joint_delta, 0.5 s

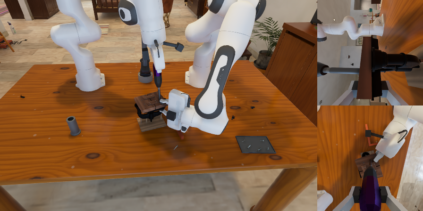R joints 22 -1 24 124 7 51 -51, 431 54 316, 1 14 -99, 100 7 2, 32. L joints -7 40 19 118 63 90 -64, 461 74 133, -53 -85 0, 0 0 -100, 34. Camera 1118 3 669, -78 6 -63, 7 100 1

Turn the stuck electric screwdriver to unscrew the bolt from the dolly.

R494528498461500558280469 L500501499499499499499466
